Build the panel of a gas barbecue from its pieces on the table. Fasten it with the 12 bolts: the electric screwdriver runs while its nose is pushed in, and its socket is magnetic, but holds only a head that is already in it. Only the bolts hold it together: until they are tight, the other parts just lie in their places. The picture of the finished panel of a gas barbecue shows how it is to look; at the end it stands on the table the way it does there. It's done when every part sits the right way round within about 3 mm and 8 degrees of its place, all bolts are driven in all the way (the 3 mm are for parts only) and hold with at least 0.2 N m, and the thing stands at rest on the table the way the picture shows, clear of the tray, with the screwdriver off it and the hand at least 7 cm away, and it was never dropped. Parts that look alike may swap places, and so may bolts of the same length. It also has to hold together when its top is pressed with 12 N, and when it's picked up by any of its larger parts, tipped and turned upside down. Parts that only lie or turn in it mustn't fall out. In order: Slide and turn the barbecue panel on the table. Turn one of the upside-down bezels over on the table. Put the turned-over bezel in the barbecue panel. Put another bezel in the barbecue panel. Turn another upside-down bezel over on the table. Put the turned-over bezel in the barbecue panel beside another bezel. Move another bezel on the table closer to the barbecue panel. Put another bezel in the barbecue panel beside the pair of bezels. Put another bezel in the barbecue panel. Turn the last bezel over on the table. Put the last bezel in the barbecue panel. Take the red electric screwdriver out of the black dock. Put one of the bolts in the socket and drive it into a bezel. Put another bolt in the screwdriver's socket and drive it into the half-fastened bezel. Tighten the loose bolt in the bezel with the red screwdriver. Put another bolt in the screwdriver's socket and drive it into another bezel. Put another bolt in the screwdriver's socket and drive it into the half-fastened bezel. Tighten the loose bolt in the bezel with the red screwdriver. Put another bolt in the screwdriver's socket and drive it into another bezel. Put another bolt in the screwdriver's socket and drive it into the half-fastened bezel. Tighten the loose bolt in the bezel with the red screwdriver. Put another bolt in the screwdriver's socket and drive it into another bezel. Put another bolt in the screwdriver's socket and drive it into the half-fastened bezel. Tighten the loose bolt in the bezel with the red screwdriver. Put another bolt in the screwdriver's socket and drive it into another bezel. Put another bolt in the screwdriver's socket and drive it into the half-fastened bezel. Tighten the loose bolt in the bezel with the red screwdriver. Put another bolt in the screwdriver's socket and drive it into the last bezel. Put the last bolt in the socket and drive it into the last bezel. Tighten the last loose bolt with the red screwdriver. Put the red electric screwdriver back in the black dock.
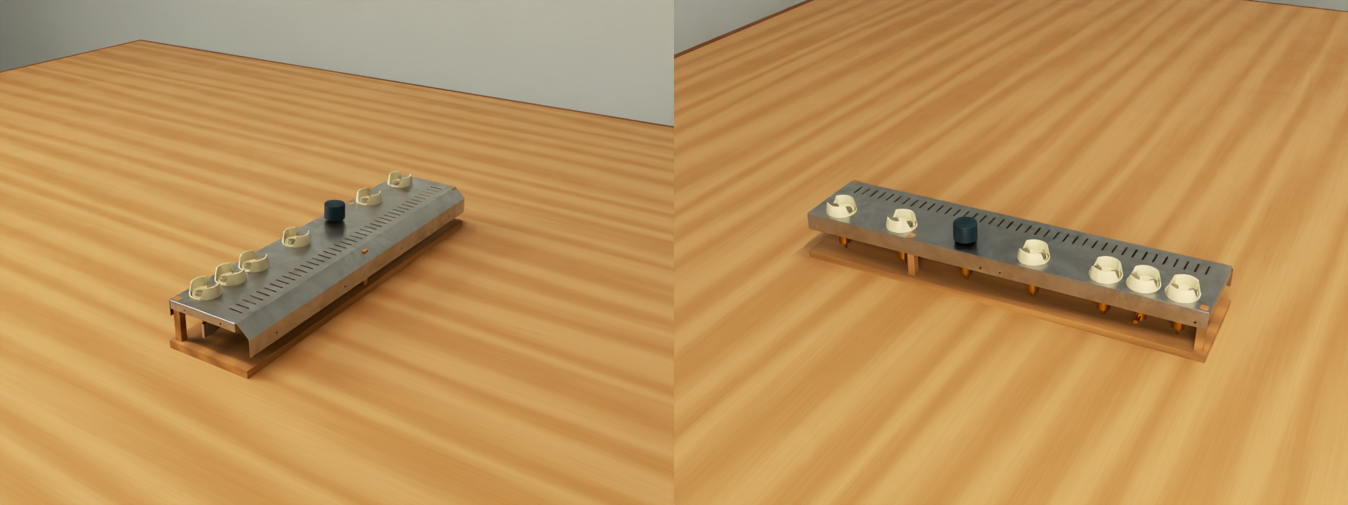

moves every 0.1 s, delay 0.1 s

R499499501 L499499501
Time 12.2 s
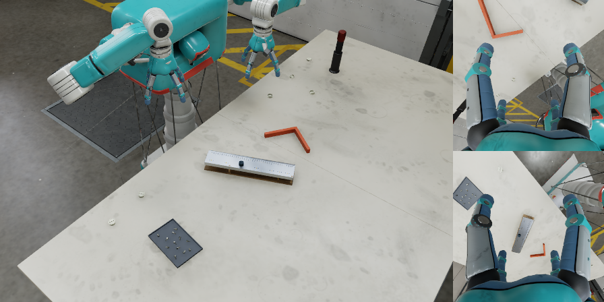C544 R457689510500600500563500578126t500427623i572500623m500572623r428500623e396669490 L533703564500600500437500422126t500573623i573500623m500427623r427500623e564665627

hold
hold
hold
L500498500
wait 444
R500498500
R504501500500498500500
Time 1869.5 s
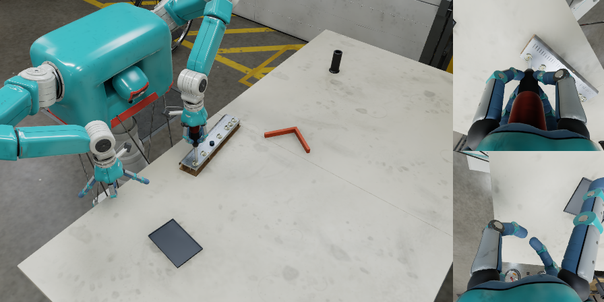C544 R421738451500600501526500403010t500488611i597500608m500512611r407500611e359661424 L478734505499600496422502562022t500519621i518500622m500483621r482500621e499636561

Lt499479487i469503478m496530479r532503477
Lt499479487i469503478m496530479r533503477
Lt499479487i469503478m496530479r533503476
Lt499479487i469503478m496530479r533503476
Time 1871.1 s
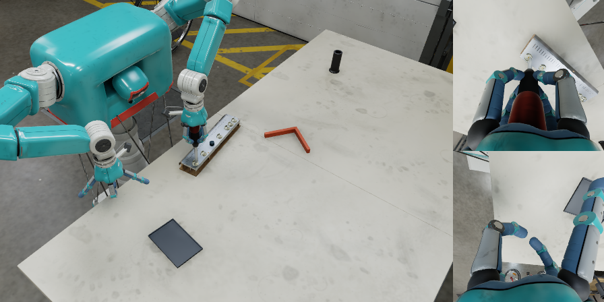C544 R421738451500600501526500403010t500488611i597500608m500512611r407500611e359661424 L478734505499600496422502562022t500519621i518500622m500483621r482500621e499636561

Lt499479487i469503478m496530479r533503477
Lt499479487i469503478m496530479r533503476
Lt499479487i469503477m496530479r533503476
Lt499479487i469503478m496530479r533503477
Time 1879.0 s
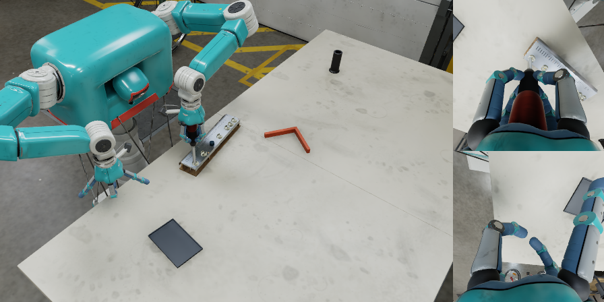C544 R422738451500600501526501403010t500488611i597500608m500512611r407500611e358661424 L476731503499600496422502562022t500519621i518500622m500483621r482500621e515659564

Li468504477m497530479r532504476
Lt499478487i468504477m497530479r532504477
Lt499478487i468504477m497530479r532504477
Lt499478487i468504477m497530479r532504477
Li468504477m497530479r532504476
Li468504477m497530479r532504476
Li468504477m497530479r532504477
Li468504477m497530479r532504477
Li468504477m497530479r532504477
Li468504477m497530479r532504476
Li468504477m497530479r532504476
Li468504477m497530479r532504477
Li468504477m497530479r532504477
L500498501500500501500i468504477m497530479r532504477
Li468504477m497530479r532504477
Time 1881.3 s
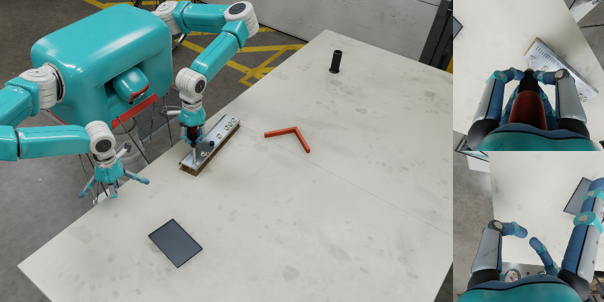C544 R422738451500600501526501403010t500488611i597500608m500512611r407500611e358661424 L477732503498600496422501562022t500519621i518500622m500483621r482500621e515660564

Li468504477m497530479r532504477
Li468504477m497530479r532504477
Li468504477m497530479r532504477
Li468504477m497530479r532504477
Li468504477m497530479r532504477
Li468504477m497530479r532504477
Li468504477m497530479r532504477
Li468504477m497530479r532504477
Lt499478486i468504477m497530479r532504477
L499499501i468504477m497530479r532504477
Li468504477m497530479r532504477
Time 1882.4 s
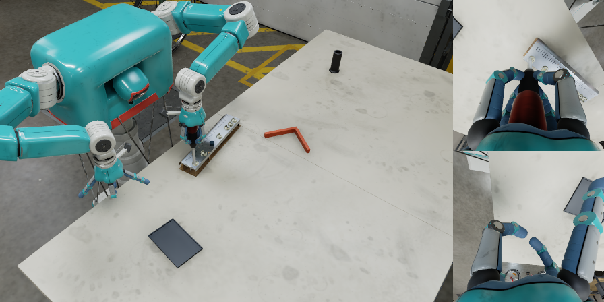C544 R422738451500600501526501403010t500488611i597500608m500512611r407500611e358661424 L477732503498600496422501562022t500519621i518500622m500483621r482500621e515661564

Li468504477m497530479r532504477
Li468504477m497530479r532504477
Li468504477m497530479r532504477
Li468504477m497530479r532504477
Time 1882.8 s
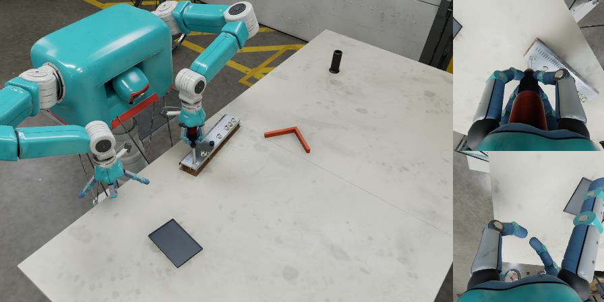C544 R422738451500600501526501403010t500488611i597500608m500512611r407500611e358661424 L477733503498600496422501562022t500519621i518500622m500483621r482500621e515661564

Li468504477m497530479r532504477
Li468504477m497530479r532504477
Li468504477m497530479r532504477
Li468504477m497530479r532504477
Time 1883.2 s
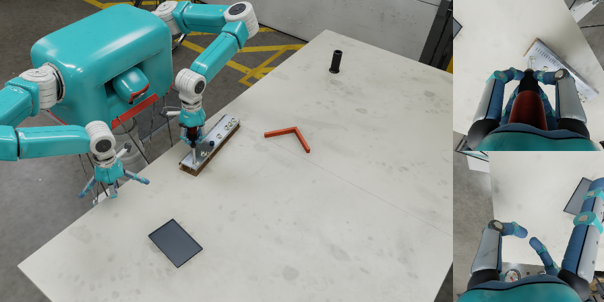C544 R422738451500600501526501403010t500488611i597500608m500512611r407500611e358661424 L476733503498600496422501562022t500519621i518500622m500483621r482500621e515661564

Li468504477m497530479r532504477
L499498500i468504477m497530479r532504477
L499499500i468504477m497530479r532504477
Li468504477m497530479r532504477
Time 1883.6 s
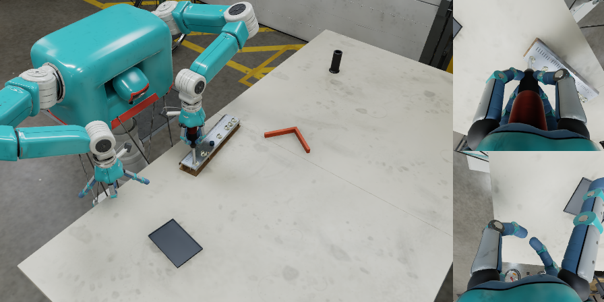C544 R422738451500600501526501403010t500488611i597500608m500512611r407500611e358661424 L476733503498600496422501562022t500519621i518500622m500483621r482500621e515661564

Li468504477m497530479r532504477
Li468504477m497530479r532504477
Li468504477m497530479r532504477
Li468504477m497530479r532504477
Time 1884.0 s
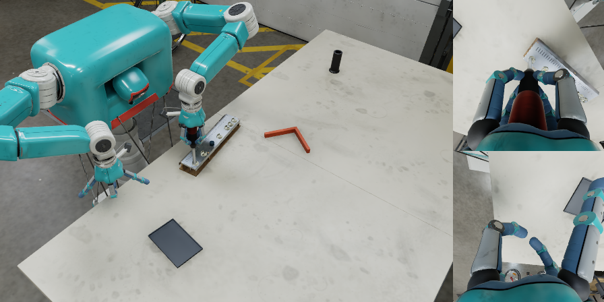C544 R422738451500600501526501403010t500488611i597500608m500512611r407500611e358661424 L476733503498600496422501562022t500519621i518500622m500483621r482500621e515661564

Li468504477m497530479r532504477
Li468504477m497530479r532504477
Li468504477m497530479r532504477
Li468504477m497530479r532504477
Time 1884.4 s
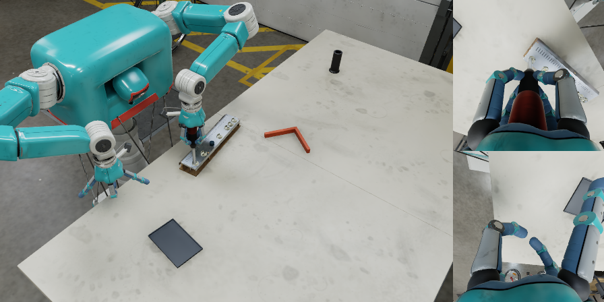C544 R422738451500600501526501403010t500488611i597500608m500512611r407500611e358661424 L476733503498600496422501562022t500519621i518500622m500483621r482500621e515661564

Li468504477m497530479r532504477
Li468504477m497530479r532504477
Li468504477m497530479r532504477
Li468504477m497530479r532504477
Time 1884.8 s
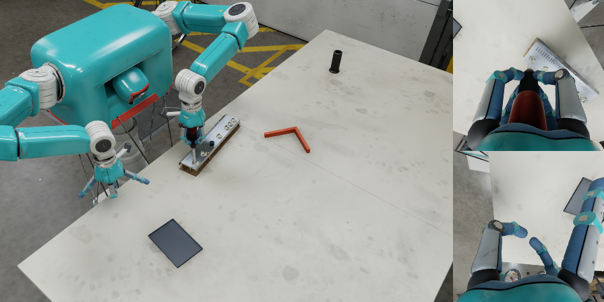C544 R422738451500600501526501403010t500488611i597500608m500512611r407500611e358661424 L476733503498600496422501562022t500519621i518500622m500483621r482500621e515661564

Li468504477m497530479r532504477
Li468504477m497530479r532504477
Li468504477m497530479r532504477
Li468504477m497530479r532504477
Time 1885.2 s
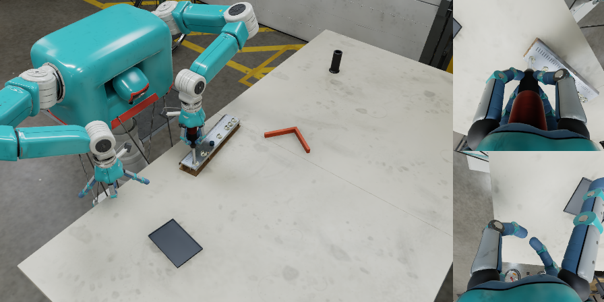C544 R422738451500600501526501403010t500488611i597500608m500512611r407500611e358661424 L476733503498600496422501562022t500519621i518500622m500483621r482500621e515661564

Li468504477m497530479r532504477
Li468504477m497529479r532504477
Li468504477m497529479r532504477
Li468504477m497530479r532504477
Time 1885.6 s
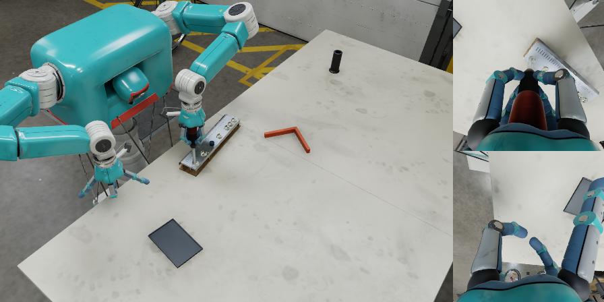C544 R422738451500600501526501403010t500488611i597500608m500512611r407500611e358661424 L476733503498600496422501562022t500519621i518500622m500483621r482500621e515661564

Li468504477m497530479r532504477
Li468504477m497529479r532504477
Li468504477m497529479r532504477
Li468504477m497529480r532504477
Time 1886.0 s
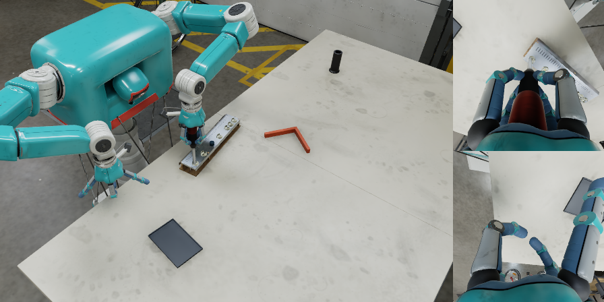C544 R422738451500600501526501403010t500488611i597500608m500512611r407500611e358661424 L476733503498600496422501562022t500519621i518500622m500483621r482500621e515661564

Li468504477m497529480r532504477
Li468504477m497530479r532504477
Li468504477m497530479r532504477
Li468504477m497529479r532504477
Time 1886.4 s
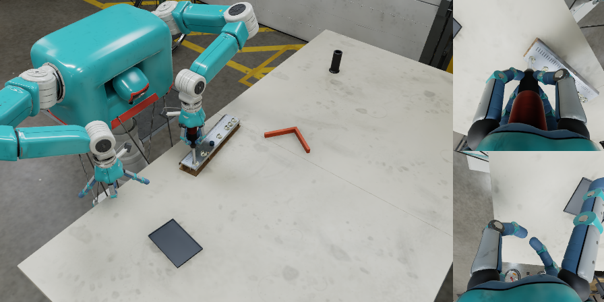C544 R422738451500600501526501403010t500488611i597500608m500512611r407500611e358661424 L476733503498600496422501562022t500519621i518500622m500483621r482500621e515661564

Li468504477m497529480r532504477
Li468504477m497529480r532504477
Li468504477m497530480r532504477
Li468504477m497530480r532504477
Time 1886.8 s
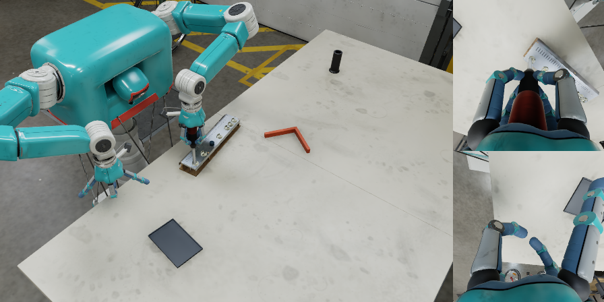C544 R422738451500600501526501403010t500488611i597500608m500512611r407500611e358661424 L476733503498600496422501562022t500519621i518500622m500483621r482500621e515661564

Li468504477m497530479r532504477
Li468504477m497530479r532504477
Li468504477m497530479r532504477
Li468504477m497530479r532504477
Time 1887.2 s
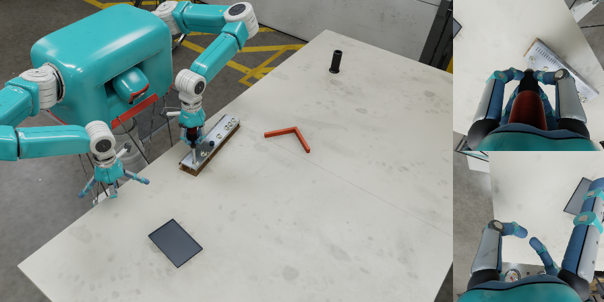C544 R422738451500600501526501403010t500488611i597500608m500512611r407500611e358661424 L476733503498600496422501562022t500519621i518500622m500483622r482500621e515661564

Li468504477m497530479r532504477
Li468504477m497530479r532504477
Li468504477m497530479r532504477
Li468504477m497530479r532504477
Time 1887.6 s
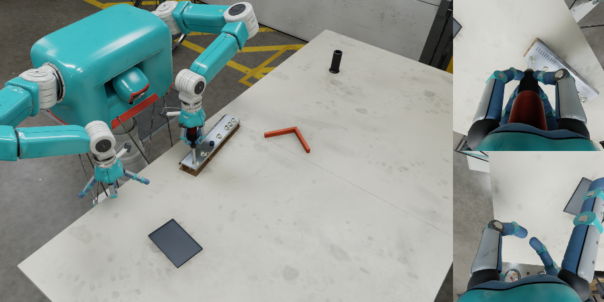C544 R422738451500600501526501403010t500488611i597500608m500512611r407500611e358661424 L476733503498600496422501562022t500519621i518500622m500483622r482500621e515661564

Li468504477m497530479r532504477
Li468504477m497530479r532504477
Li468504477m497530479r532504477
Li468504477m497530479r532504477
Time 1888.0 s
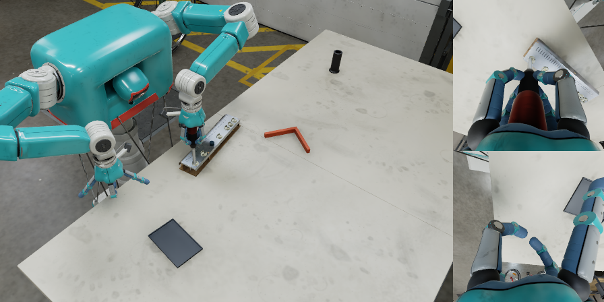C544 R422738451500600501526501403010t500488611i597500608m500512611r407500611e358661424 L476733503498600496422501562022t500519621i518500622m500483622r482500621e515661564

Li468504477m497530479r532504477
L499500501i468504477m497530479r532504477
L499502501i468504477m497530479r532504477
L499503501i468504477m497530479r532504477
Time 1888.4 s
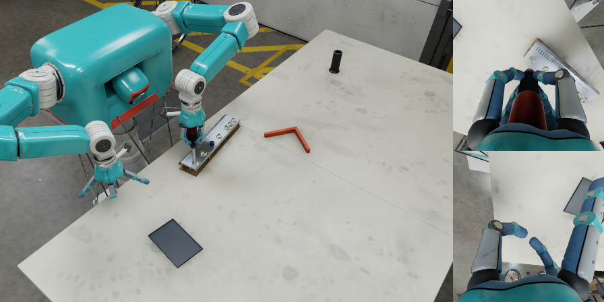C544 R422738451500600501526500403010t500488611i597500608m500512611r407500611e358661424 L476733503498600496422501562022t500519621i518500622m500483621r482500621e515661564

L500503500i468504477m497530479r532504477
L500503500i468504477m497530479r532504477
Li468504477m497530479r532504477
Li468504477m497530479r532504477
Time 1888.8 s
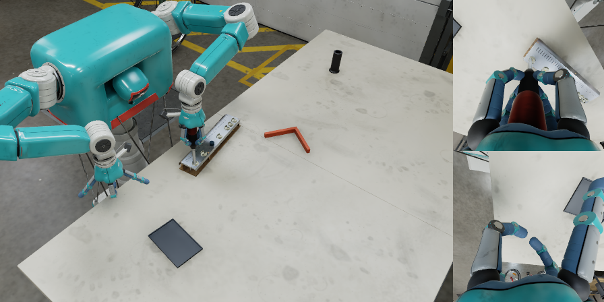C544 R422738451500600501526500403010t500488611i597500608m500512611r407500611e358661424 L476734503498600496422501562022t500519621i518500622m500483621r482500621e515662564

Li468504477m497530479r532504477
Li468504477m497530479r532504477
Li468504477m497530479r532504477
L499503501i468504477m497530480r532504478
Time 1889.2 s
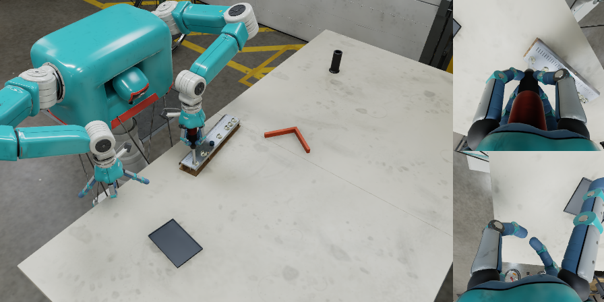C544 R422738451500600501526500403010t500488611i597500608m500512611r407500611e358661424 L476734503498600496422501562022t500519621i518500622m500483621r482500621e515662564

Li468504477m497530480r532504478
Li468504477m497530479r532504477
L500502501i468504477m497530479r532504477
Li468504477m497530480r531504479
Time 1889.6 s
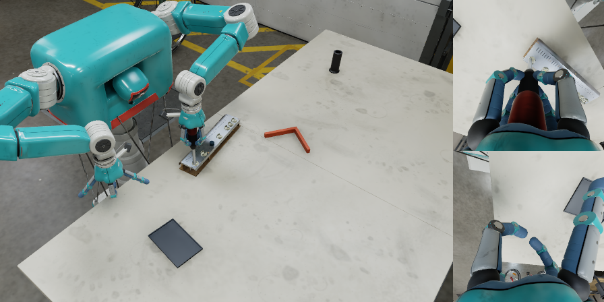C544 R422738451500600501526500403010t500488611i597500608m500512611r407500611e358661424 L476734503498600496422501562022t500519621i518500622m500483622r482500621e515662563

Li468504477m497530480r532504478
Li468504477m497530480r532504478
Li468504477m497530480r532504478
Li468504477m497530480r532504478
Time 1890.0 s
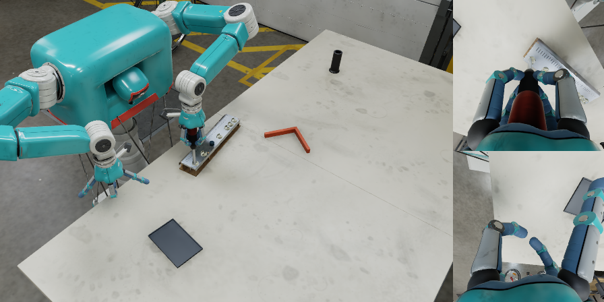C544 R422738451500600501526500403010t500488611i597500608m500512611r407500611e358661424 L476734503498600496422501562022t500519621i518500622m500483622r482500621e515662564

Li468504477m497530480r532504478
Li468504477m497530480r532504478
Li468504477m497530480r532504478
Li468504477m497530480r532504478
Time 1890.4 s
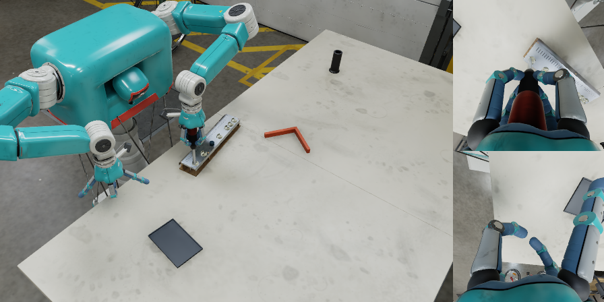C544 R422738451500600501526500403010t500488611i597500608m500512611r407500611e358661424 L476734503498600496422501562022t500519621i518500622m500483622r482500621e515662564

Li468504477m498530480r532504478
Li468504477m498530480r532504478
Li468504477m498530480r532504478
Li468504477m498530480r532504478
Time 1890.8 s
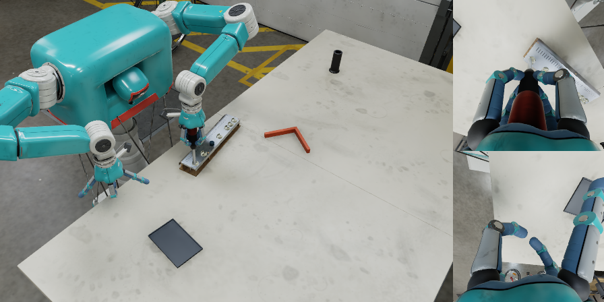C544 R422738451500600501526500403010t500488611i597500608m500512611r407500611e358661424 L476734503498600496422501562022t500519621i518500622m500483622r482500621e515662564

Li468504477m498530480r532504478
Li468504477m498530480r532504478
Li468504477m498530480r532504478
Li468504477m498530480r532504478
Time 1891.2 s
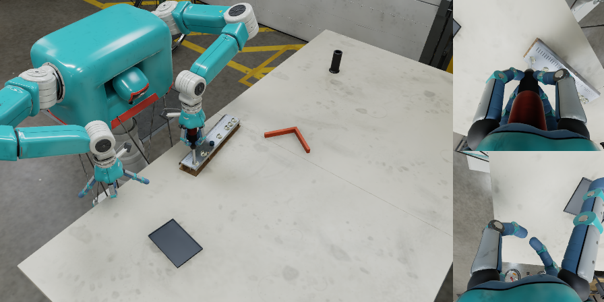C544 R422738451500600501526500403010t500488611i597500608m500512611r407500611e358661424 L476734503498600496422501562022t500519621i518500622m500483622r482500621e515662564

Li468504477m498530480r532504478
Li468504477m498530480r532504478
Li468504477m498530480r532504478
Li468504477m498530479r532504478
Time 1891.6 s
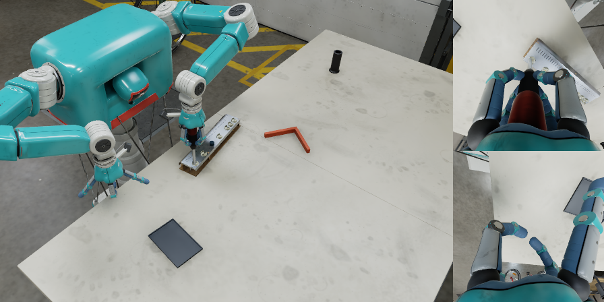C544 R422738451500600501526500403010t500488611i597500608m500512611r407500611e358661424 L476734503498600496422501562022t500519621i518500622m500483622r482500621e515662564

Li468504477m498530479r532504478
Li468504477m498530480r532504478
Li468504477m498530480r532504478
Li468504477m498530479r532504478
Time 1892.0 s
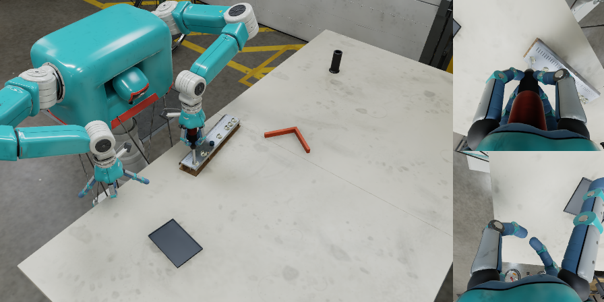C544 R422738451500600501526500403010t500488611i597500608m500512611r407500611e358661424 L476734503498600496422501562022t500519621i518500622m500483622r482500621e515662564

Li468504477m498530479r532504478
Li468504477m498530479r532504478
Li468504477m498530480r532504478
Li468504477m498530479r532504478
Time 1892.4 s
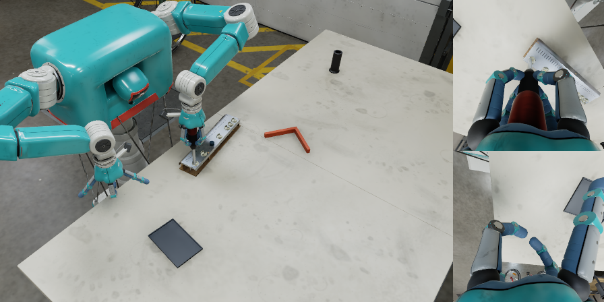C544 R422738451500600501526500403010t500488611i597500608m500512611r407500611e358661424 L476734503498600496422501562022t500519621i518500622m500483621r482500621e515662564

Li468504477m498530479r532504478
Li468504477m498530479r532504478
Li468504477m498530479r532504478
Li468504477m498530479r532504478
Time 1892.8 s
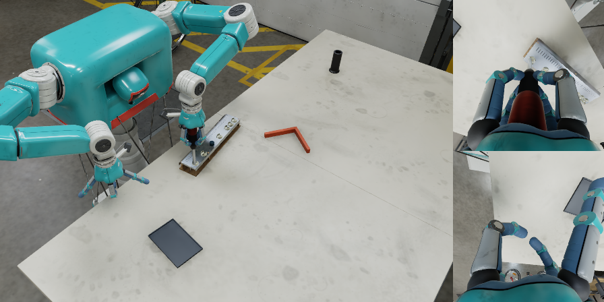C544 R422738451500600501526500403010t500488611i597500608m500512611r407500611e358661424 L476734503498600496422501562022t500519621i518500622m500483621r482500621e515662564

Li468504477m498530479r532504478
Li468504477m498530479r532504478
Li468504477m498530479r532504478
Li468504477m498530479r532504478
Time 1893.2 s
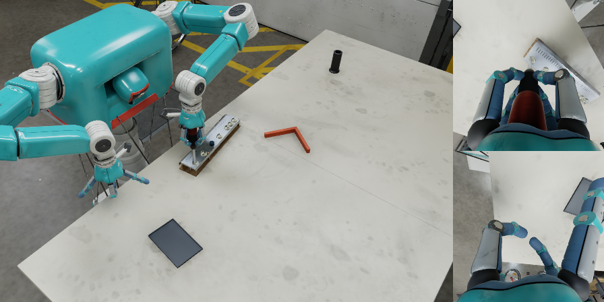C544 R422738451500600501526500403010t500488611i597500608m500512611r407500611e358661424 L476734503498600496422501562022t500519621i518500622m500483621r482500621e515662564

Li468504477m498530479r532504478
Li468504477m498530479r532504478
Li468504477m498530479r532504478
Li468504477m498530479r532504478
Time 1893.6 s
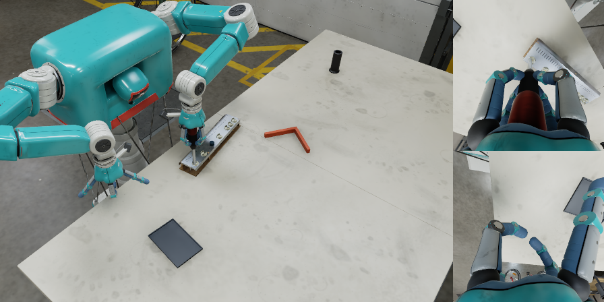C544 R422738451500600501526500403010t500488611i597500608m500512611r407500611e358661424 L476734503498600496422501562022t500519621i518500622m500483621r482500621e515662564

Li468504477m498530479r532504478
Li468504477m498530479r532504478
Li468504477m498530479r532504478
Li468504477m498530479r532504478
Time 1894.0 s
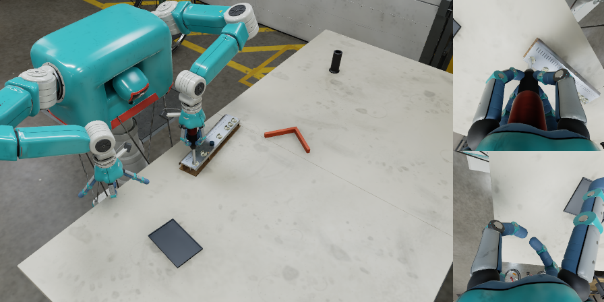C544 R422738451500600501526500403010t500488611i597500608m500512611r407500611e358661424 L476734503498600496422501562022t500519621i518500622m500483621r482500621e515662564

Li468504477m498530479r532504478
Li468504477m498530479r532504478
Li468504477m498530479r532504478
Li468504477m498530479r532504478
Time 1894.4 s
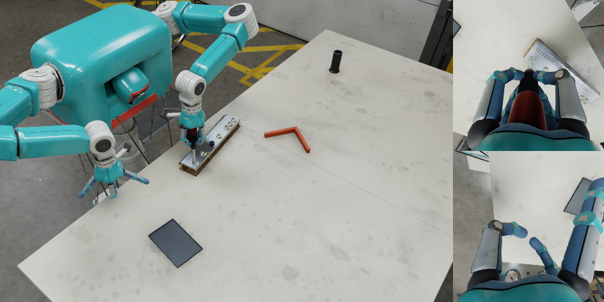C544 R422738451500600501526500403010t500488611i597500608m500512611r407500611e358661424 L476734503498600496422501562022t500519621i518500622m500483621r482500621e515662564

Li468504477m498530479r532504478
Li468504477m498530479r532504478
L500503501t500482490i473502483m498525485r527502484
Lt500493497i489502495m499511495r511502495
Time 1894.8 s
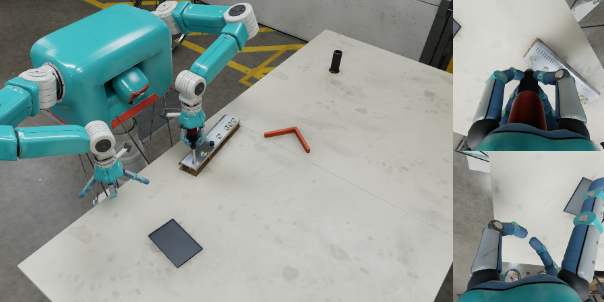C544 R422738451500600501526500403010t500488611i597500608m500512611r407500611e358661424 L476734503498600496422501562022t500519621i518500622m500483621r482500621e515662564

Lt500501500i501500500m500499500r499500500
Lt500501500i501500500m500499500r499500500
Lt500501501i497500499m500502500r502500500
Lt500490497i482500492m500517492r517500493
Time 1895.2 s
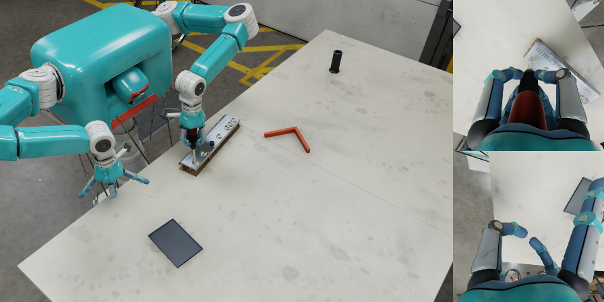C544 R421738451500600501526500403010t500488611i597500608m500512611r407500611e358661424 L476734503498600496422501562026t500521621i520500622m500481622r480500622e515662564

Lt500481490i470500482m500529482r529500483
Lt500477486i466500476m500533476r533500477
Li467500477m500532477
Lt500479487
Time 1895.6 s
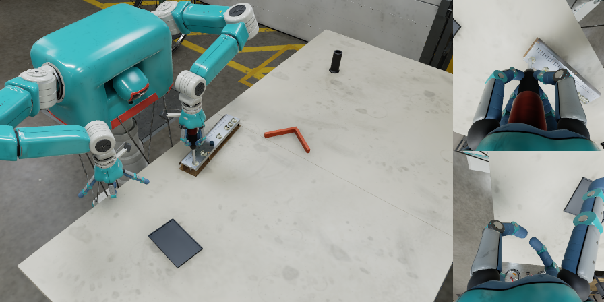C544 R422738451500600501526500403010t500488611i597500608m500512611r407500611e358661424 L477734503498600496422501562022t500519621i518500622m500483621r482500621e515662564

hold
hold
hold
hold
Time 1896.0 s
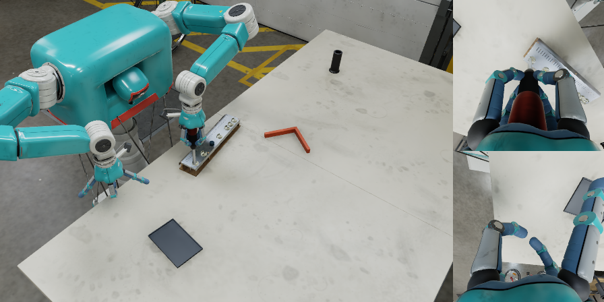C544 R422738451500600501526500403010t500488611i597500608m500512611r407500611e358661424 L477734503498600496422501562022t500519621i518500622m500483621r482500621e515662564

hold
hold
hold
hold
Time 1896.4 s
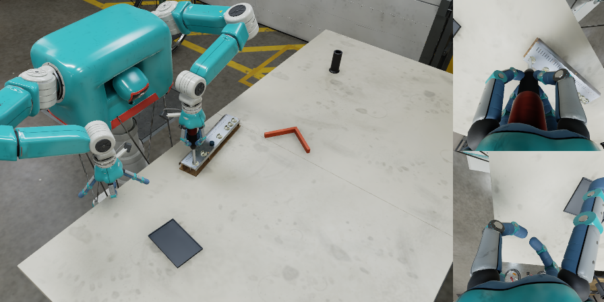C544 R422738451500600501526500403010t500488611i597500608m500512611r407500611e358661424 L477734503498600496422501562022t500519621i518500622m500483621r482500621e515662564

hold
hold
hold
hold
